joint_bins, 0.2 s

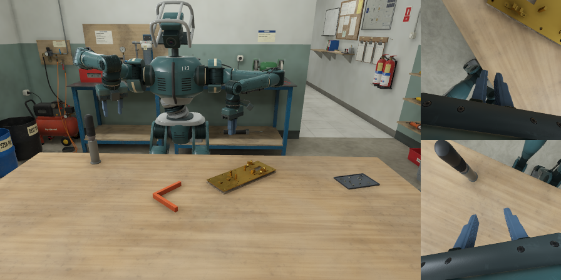R joints 115 31 -109 78 -65 106 9, 481 -211 1033, -25 -16 -95, -57 82 1, 47. L joints 95 75 -98 128 -91 87 102, 347 294 901, 0 0 -100, 76 -65 0, 14. Torso joints 343. Base. Camera 1591 196 1347, -93 0 -37, -1 100 0

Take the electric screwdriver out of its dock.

135 141 128 154 114 122 90 119 128 128 128 128 128 128 128 32 128 128 128 128
